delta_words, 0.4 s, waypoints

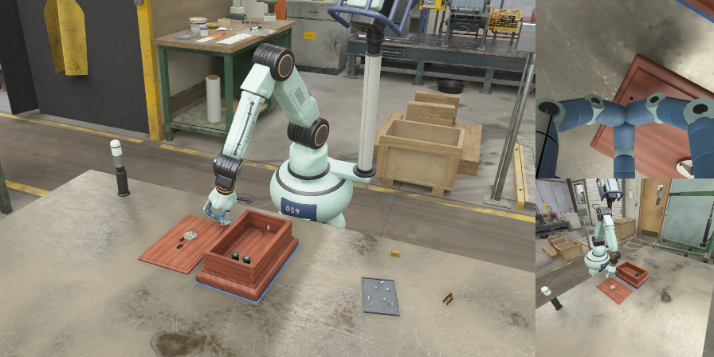R -152 877 1416, -17 94 29, -51 17 -85, 0, tips 0 -7 132, 7 4 133, -7 4 132. Base. Camera 907, 1 45 89, 100 -2 0

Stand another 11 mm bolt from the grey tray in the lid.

R down 6t500504497i493496494m507497495
